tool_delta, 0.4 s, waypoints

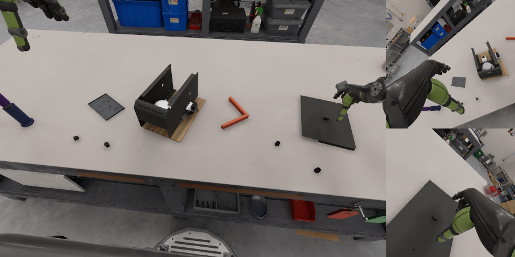R 566 511 491, 8 100 5, 29 -7 95, 72, tips 15 -12 123, 15 105 124, 6 44 74, -10 40 66, -21 39 59. L -278 153 352, 0 100 0, -11 0 -99, 96, tips 15 12 123, 21 -106 124, 4 -106 125, -13 -107 122, -28 -104 102. Base. Head 6 53. Camera 594, 0 80 60, 100 0 0

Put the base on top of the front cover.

R494489517505506504501t500500500i500500501m500500500r500500500l500500500 L500500500500500500500
